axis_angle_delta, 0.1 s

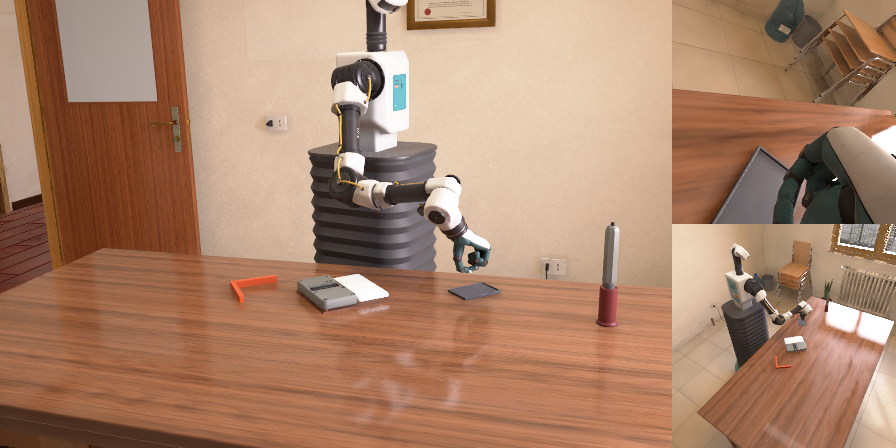R 442 -323 52, 0 -1 -100, 47 88 -1, 0, tips 18 39 106, 19 52 108, 7 44 66, -10 42 58, -21 41 53. Base. Camera 1128 -1979 653, -54 81 -25, 84 54 -4

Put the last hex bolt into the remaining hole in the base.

position: -1.1 -1.4 0.9; rotation: 0.02 0.01 -1.00 7.9; thumb: 0.1 0.2 -0.1; index: 0.1 -0.3 -0.2; middle: 0.0 0.0 0.0; ring: 0.0 0.0 0.0; little: 0.1 -0.1 0.1
base: 0.0 0.0 0.0
